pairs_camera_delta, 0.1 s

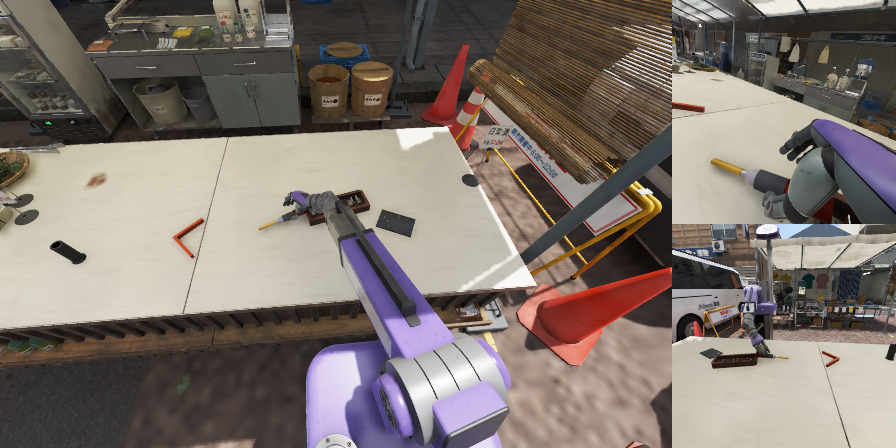R -187 -55 1051, -51 54 67, -44 -83 33, 54, tips 15 13 122, 22 82 123, 4 82 123, -13 83 120, -28 84 106. Base. Head -5 54. Camera 1653, 0 -59 -81

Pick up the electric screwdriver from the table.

position x=+0 y=-4 z=-6 rotation rx=-0.1 ry=-0.1 rz=+0.0 grip=+1 thumb thumb_x=+0 thumb_y=+0 thumb_z=+0 index index_x=+0 index_y=-1 index_z=+0 middle middle_x=+0 middle_y=+0 middle_z=+0 ring ring_x=+0 ring_y=-1 ring_z=+0 little little_x=+0 little_y=+0 little_z=+0 | base forward=+0 left=+0 turn_left=+0.0
